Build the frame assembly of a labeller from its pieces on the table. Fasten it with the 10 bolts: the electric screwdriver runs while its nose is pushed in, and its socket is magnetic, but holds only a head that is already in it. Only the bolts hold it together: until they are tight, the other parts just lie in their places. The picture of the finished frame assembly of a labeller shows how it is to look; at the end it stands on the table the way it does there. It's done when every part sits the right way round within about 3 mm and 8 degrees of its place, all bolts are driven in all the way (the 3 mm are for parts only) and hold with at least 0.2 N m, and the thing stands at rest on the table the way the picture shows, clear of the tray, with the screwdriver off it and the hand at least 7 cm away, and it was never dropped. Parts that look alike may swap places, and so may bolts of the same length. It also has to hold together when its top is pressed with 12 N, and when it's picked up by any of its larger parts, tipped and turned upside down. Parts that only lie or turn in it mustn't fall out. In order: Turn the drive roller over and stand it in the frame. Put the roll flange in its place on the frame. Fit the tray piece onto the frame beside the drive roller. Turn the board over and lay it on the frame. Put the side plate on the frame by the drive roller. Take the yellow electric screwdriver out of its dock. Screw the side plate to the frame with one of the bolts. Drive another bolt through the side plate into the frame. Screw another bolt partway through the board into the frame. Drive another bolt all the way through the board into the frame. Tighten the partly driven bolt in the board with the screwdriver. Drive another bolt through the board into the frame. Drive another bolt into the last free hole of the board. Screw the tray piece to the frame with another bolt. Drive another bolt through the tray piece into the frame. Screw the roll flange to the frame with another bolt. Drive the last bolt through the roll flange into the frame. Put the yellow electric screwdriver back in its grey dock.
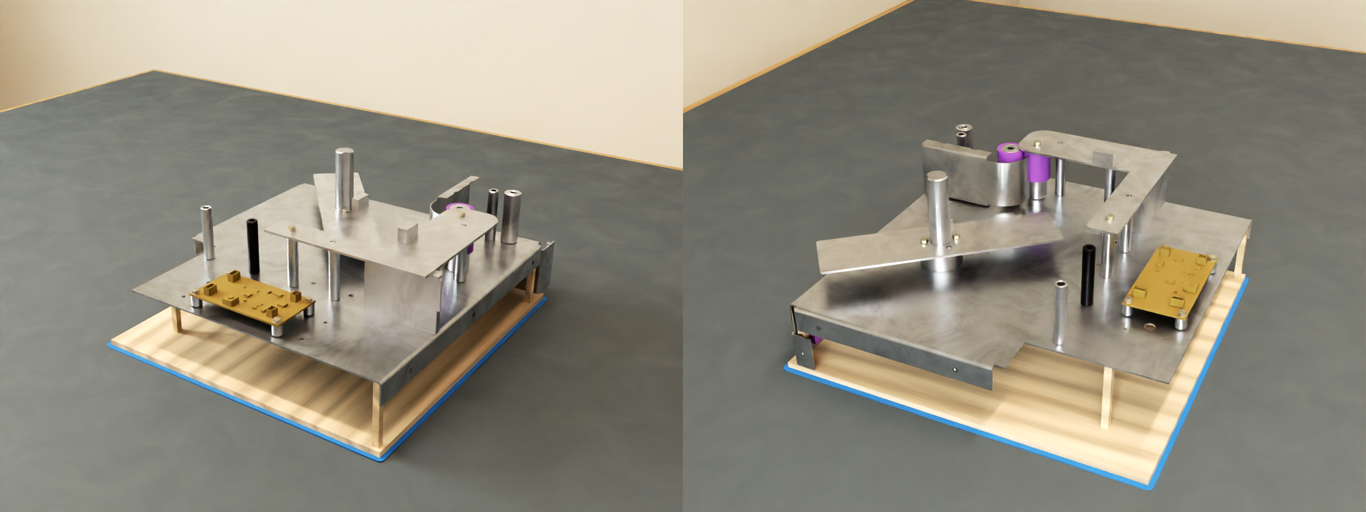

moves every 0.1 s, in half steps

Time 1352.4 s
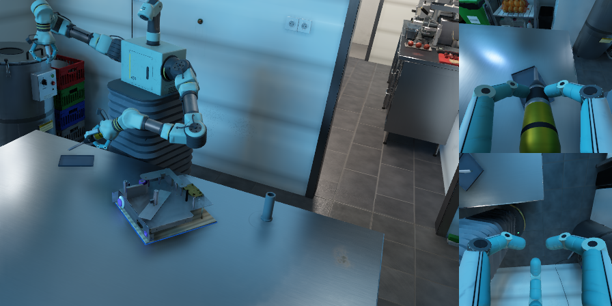C527 R300670768501600500444500583036t500474633i523513633m478513633e291638832 L372726690422559519491460591028t500524632i517492632m480489633e487696666

L547470455502496486500
L563458435502494478500
L577450419503492476500
L582446414504492473500
L584446411504490473500
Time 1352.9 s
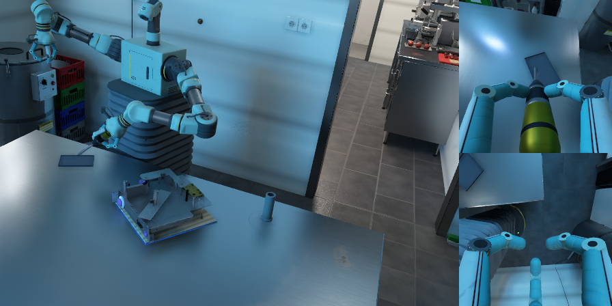C527 R300670768501600500444500583036t500474633i523513633m478513633e291638832 L386718675431571516481460590028t500524632i517492632m480489633e496682663

L583446413504490473500
L584446411502490474500
L584446411501490472500
L584444411501490472500
L584444411501490472500i482510487
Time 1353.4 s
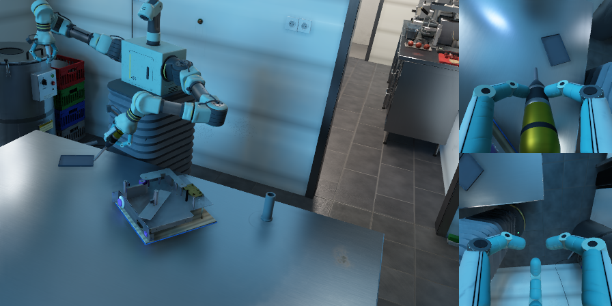C527 R300670768501600500444500583036t500474633i523513633m478513633e291638832 L404708656445582513467464587028t500524632i517492632m480489633e504669664

L584446411501490472500
L584446411499488473500
L584448411499488473500
L582448412499488473500
L584448411499488471500
